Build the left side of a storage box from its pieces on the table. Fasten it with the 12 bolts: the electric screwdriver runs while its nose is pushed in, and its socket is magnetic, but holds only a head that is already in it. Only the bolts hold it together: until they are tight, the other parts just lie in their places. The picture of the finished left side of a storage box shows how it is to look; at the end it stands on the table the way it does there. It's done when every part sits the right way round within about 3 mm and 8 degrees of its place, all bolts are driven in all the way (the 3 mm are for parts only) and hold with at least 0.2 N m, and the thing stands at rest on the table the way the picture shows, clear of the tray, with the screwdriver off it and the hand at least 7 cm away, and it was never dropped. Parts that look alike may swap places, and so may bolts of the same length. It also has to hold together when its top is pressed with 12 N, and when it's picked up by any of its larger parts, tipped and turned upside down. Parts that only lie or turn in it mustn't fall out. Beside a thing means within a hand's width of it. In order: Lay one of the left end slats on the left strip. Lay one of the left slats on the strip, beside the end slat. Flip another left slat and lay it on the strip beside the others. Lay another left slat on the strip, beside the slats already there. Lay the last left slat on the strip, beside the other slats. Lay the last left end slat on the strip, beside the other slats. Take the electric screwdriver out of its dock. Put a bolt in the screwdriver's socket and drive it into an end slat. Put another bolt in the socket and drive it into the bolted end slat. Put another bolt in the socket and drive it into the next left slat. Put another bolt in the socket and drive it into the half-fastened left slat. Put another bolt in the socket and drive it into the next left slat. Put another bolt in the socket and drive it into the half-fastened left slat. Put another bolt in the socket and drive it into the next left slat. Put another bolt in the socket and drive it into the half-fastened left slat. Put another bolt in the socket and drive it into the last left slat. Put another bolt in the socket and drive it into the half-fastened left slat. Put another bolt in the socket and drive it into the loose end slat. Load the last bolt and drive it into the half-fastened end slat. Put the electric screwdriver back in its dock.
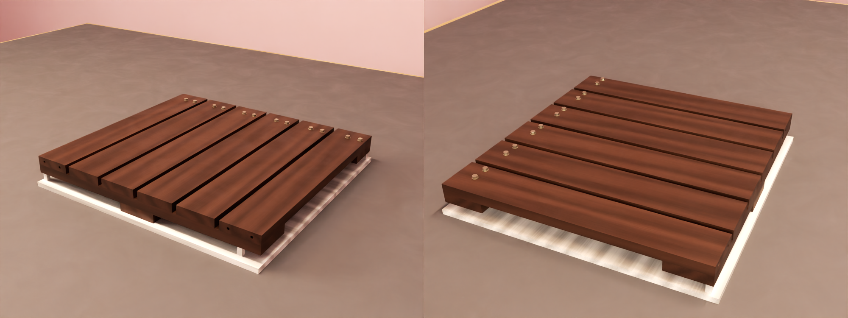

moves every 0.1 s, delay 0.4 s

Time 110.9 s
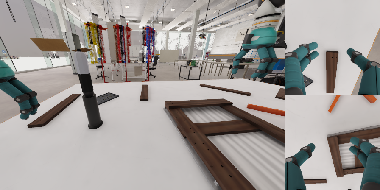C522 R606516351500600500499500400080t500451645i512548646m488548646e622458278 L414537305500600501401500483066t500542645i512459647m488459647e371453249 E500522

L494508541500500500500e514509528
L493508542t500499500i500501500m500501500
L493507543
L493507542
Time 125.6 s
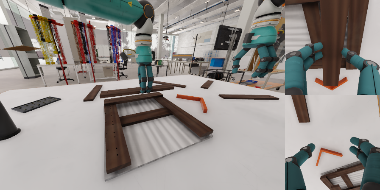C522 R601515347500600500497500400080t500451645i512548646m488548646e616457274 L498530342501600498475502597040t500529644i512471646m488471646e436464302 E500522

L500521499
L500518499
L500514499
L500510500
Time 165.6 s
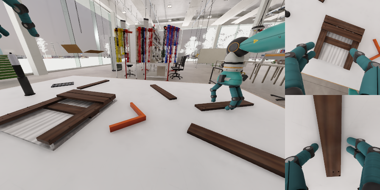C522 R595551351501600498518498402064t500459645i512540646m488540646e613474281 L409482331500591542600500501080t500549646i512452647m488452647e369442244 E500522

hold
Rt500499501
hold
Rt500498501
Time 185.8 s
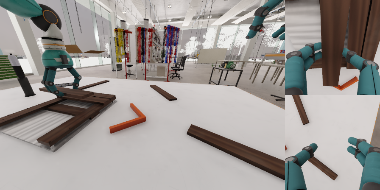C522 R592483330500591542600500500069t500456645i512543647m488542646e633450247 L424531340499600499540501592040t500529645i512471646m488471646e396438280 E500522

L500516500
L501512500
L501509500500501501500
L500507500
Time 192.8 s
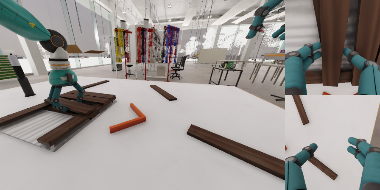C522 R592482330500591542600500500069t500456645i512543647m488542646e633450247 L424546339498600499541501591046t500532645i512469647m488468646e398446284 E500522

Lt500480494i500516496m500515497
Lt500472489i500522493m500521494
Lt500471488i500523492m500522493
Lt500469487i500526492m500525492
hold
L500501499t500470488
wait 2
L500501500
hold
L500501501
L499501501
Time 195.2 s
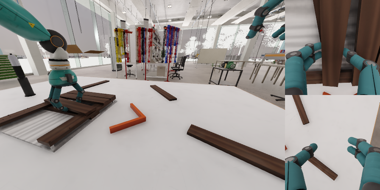C522 R592483330500591542600500500069t500456645i512543647m488542646e633450247 L424546339498600500541501591042t500530645i512471646m488471646e397446284 E500522

Lt500501499
Li500499500
hold
Lt500501501i500499500m500499500
hold
Lt500501501i500499500
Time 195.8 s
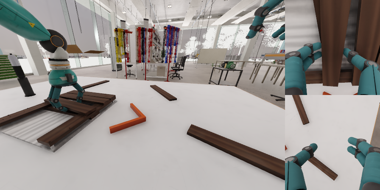C522 R592482330500591542600500500069t500456645i512543647m488542646e633450247 L424546339498600499541502591048t500532644i512468646m488468646e398446284 E500522

hold
Lt500501500
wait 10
L500500500502500499500
L500499500504500498500
L499497499507499497500
L499496498511499495500t500501500i500499500m500499500e480497484
L498496497512500495500
L499496497512500495500
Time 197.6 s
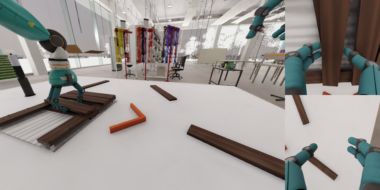C522 R592483330500591542600500500069t500456645i512543647m488542646e633450247 L424546339498600501541500591050t500534645i512467646m488467646e397445284 E500522

L501496500510499495500
L502498502506498497500
L503499505503497498500
L503499506501497499500
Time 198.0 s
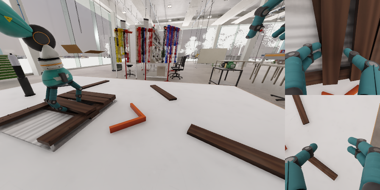C522 R592482330500591542600500500069t500456645i512543647m488542646e633450247 L424545339504599514540485591051t500535645i512466646m488467646e390443278 E500522

L502500506500497500500
L503500506500497500500
L503500505500497500500
L502500505500497500500
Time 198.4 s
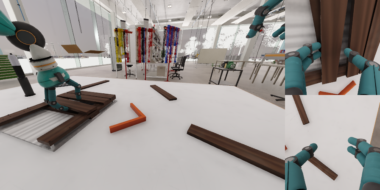C522 R592482330500591542600500500069t500456645i512543647m488542646e633450247 L425543340508596525536474589052t500535645i512466646m488466646e387442275 E500522

L502500505500497500500
L502501504500497500500
L502501504500497500500
L501500503
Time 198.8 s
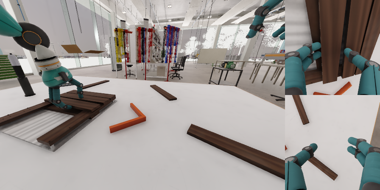C522 R592482330500591542600500500069t500456645i512543647m488542646e633450247 L426543342507596525532474591052t500535645i512466646m488466646e389443277 E500522

L500498501500499500500
L500496500
L500492499i500501500
L500488498
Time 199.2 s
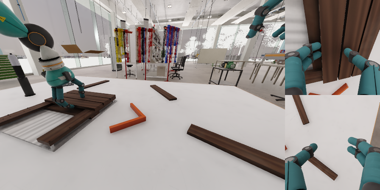C522 R592482330500591542600500500069t500456645i512543647m488542646e633450247 L426543344506596526528474592052t500535645i512466646m488466646e390443278 E500522

L500487498
L500491499
L499495500
hold
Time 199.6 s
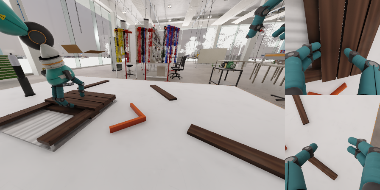C522 R592482330500591542600500500069t500456645i512543647m488542646e633450247 L427541344506596526527474593053t500535645i512465646m488465646e390442278 E500522

hold
hold
hold
hold
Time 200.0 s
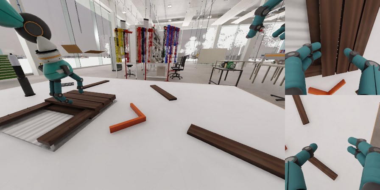C522 R592482330500591542600500500069t500456645i512543647m488542646e633450247 L426537344506596526527474593052t500535645i512466647m488466646e389440276 E500522

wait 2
L500499500
L499495500
L496488502498500501500t500503500i500497500m500497500
L490479504496500501500
L482473507493500502500t500507500i500493500m500493500
L473468510490500503500t500506500i500493500m500493500
L469467512488500503500t500506500
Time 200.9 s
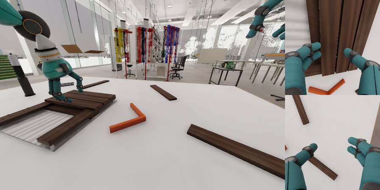C522 R592482330500591542600500500069t500456645i512543647m488542646e633450247 L426536344506597525527474593052t500535645i512466647m488466646e389440275 E500522

L470470512488500502500t500506500i500493500m500493500
L475476510490501502500t500506500
L482484507493501502500t500505500i500495500m500495500
L489491503496500501500
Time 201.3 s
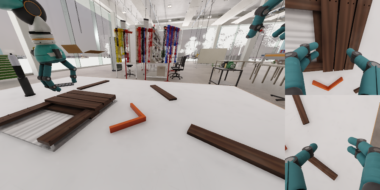C522 R592482330500591542600500500069t500456645i512543647m488542646e633450247 L416523347503599514528486595066t500542645i512459647m488459646e388438275 E500522

L496496501
hold
hold
hold
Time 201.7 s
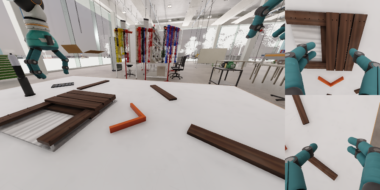C522 R592482330500591542600500500069t500456645i512543647m488542646e633450247 L407514351501600501529499596078t500548645i512453647m488453646e393439278 E500522

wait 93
B501501501
B504505508
B509511520
B515519532
B519525542
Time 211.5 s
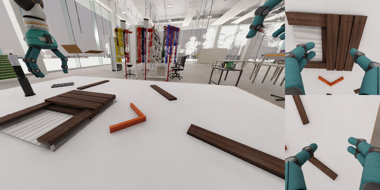C522 R592482330500591542600500500069t500456645i512543647m488542646e633450247 L406514351500600500529500596079t500549645i512452647m488452646e393439279 E500522

B523530550
B525533556
B526535559
B526535558
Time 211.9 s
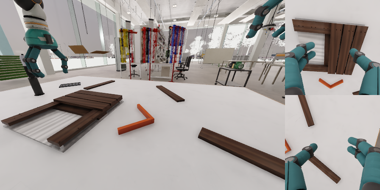C521 R588483332499591542600500501069t500456645i512543647m488542646e630451250 L402514350500600500527500596079t500549645i512452647m488452646e389440279 E500522

B525533555
B522529548
B517523540
B513517530
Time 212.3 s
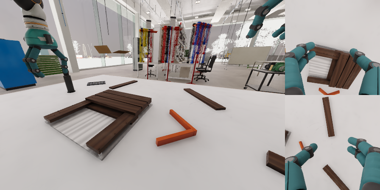C522 R586486340499591542600500502069t500456645i512543647m488542646e629454258 L400518356500600500526500596079t500549645i512452647m488452646e388443284 E500522

B508510518
hold
L501499500500500501500
hold
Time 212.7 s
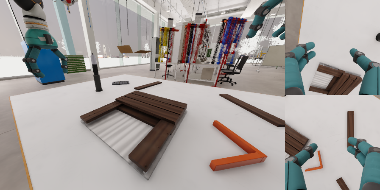C522 R589484335500591542600500501069t500456645i512543647m488542646e632452252 L403516353501600500527500596079t500549645i512452647m488452646e391441281 E500522

hold
L499501500
hold
hold
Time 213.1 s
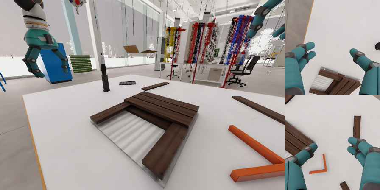C522 R594483331500591542600500500069t500456645i512543647m488542646e636451248 L409515351500600500528500596079t500549645i512452647m488452646e396440279 E500522

hold
hold
hold
hold
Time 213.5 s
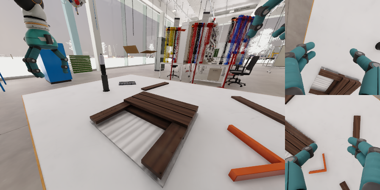C522 R594483331500591542600500500069t500456645i512543647m488542646e636451248 L408515351500600500528500596079t500549645i512452647m488452646e396440279 E500522

hold
E491500
E467498
E436496
E410494
E401493
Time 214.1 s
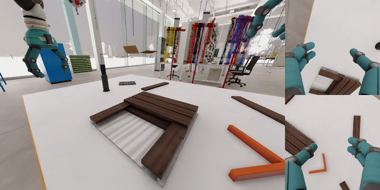C522 R594483331500591542600500500069t500456645i512543647m488542646e636451249 L408515351500600500528500596079t500549645i512452647m488452646e396440279 E500522

E414494
E444496
hold
hold
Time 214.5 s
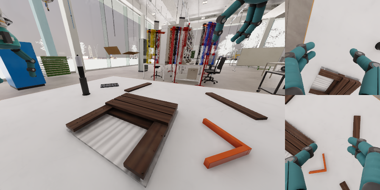C520 R574483344493591541599500517069t500456645i512543647m488542646e629451269 L388514333500600500512500599079t500549645i512452647m488452646e387439260 E488521

hold
hold
hold
hold
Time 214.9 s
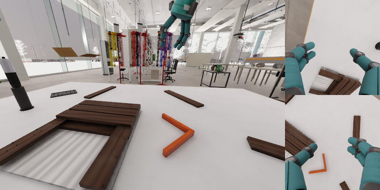C520 R530485362480591537587500548069t500456645i512543647m488542646e607453310 L358516290500600500479500598079t500549645i512452647m488452646e381441221 E471520

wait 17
R502502501498504501500
R504505502496510503500
R508510504494519506500
R513513506491528508500
R517517507488537510500
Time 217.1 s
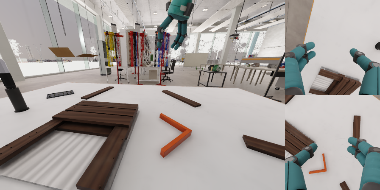C520 R527485363479591536587500550069t500456645i512543647m488542646e605453312 L356516287500600500476500597079t500549645i512452647m488452646e381441219 E470520

R519520507487542511500
R520521508487544510500
R520521508488545510500t500501500i500499500
R520521508488546509500
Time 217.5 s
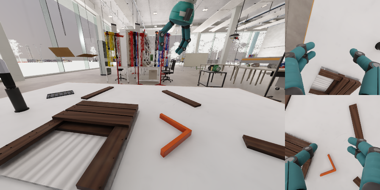C520 R532490365482593532598513517069t500456645i512543647m488542646e606453311 L356516287500600500476500597079t500549645i512452647m488452646e381441219 E470520

R521521508488546508500
R520521508489546507500
R519521508490546506500m500499500
R518521508490546505500
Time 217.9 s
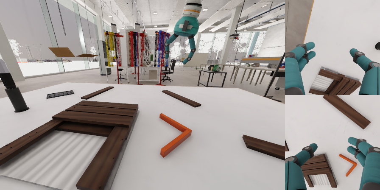C520 R540499368486596525583525450069t500456645i512542647m488542646e608454310 L356516287500600500476500597079t500549645i512452647m488452646e381441219 E470520

R519521508490547504500
R519521508491547503500e497504503
R519521508492547502500t500501500
R519520508493547501500i500499500
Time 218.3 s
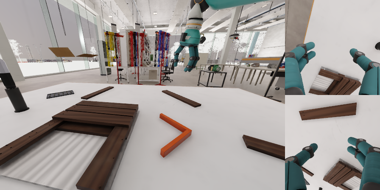C520 R549508372491598517529519406068t500457645i512542647m488542646e608456310 L356516287500600500476500597079t500549645i512452647m488452646e381441219 E470520

R519521508493547500500
R518519507494543499500
R515516506495537498500
R511511505497527499500
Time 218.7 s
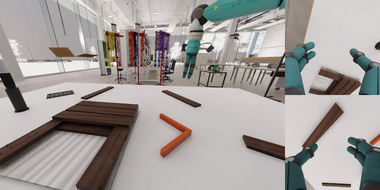C520 R558517375496600508459506409068t500457645i512542647m488542646e607458311 L356516287500600500476500597079t500549645i512452647m488452646e381441219 E470520

R507507503498517499500
R504504502499508499500
hold
hold
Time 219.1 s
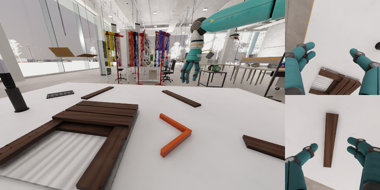C520 R565525377500600501415500448067t500458645i512541647m488542646e605462314 L356516287500600500476500597079t500549645i512452647m488452646e381441219 E470520

R499499500500500500500
hold
R500500500
hold
hold
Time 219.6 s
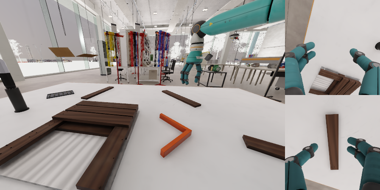C520 R566527378501600500410501457067t500458645i512541647m488542646e604464314 L356516287500600500476500597079t500549645i512452647m488452646e381441219 E470520

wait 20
Rt500501500i500499500m500499500
R499504502
R497509505
R495517510
R493523515t500501500
R491529519
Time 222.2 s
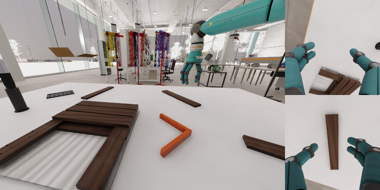C520 R566526378501600500409501458066t500458645i512541647m488541646e604464315 L356516287500600500476500597079t500549645i512452647m488452646e381441219 E470520

R490532521500500501500
R491532518
R493530513
R495526508
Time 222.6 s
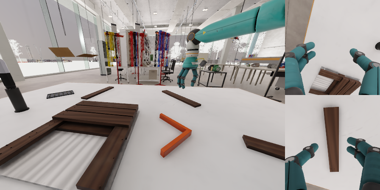C520 R564535383501600499409500458065t500458645i512541647m488541646e600469318 L356516287500600500476500597079t500549645i512452647m488452646e381441219 E470520

R498522504
R500516502
R501511501
R500506501
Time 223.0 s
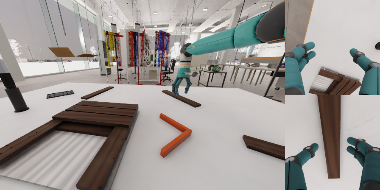C520 R560548390500600499410499457065t500459645i512541647m488541646e590478323 L356516287500600500477500597079t500549645i512452647m488452646e381441219 E470520

R500503500
R500503500
hold
hold
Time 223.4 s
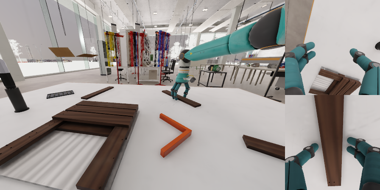C520 R560554391500600499410499457065t500459645i512541646m488541646e588482323 L356516287500600500477500597079t500549645i512452647m488452646e381441219 E470520

Rm500499500
hold
Rm500499501
hold
Rt500502500i500498500m500498500
Rt500506500i500495500m500495500
Rt500510499i500493500m500493500
Rt500510499i500492500m500492500
Rt500514498i500489499m500488499
Rt500512498i500488499m500488499
Rt500507499i500492499m500491499
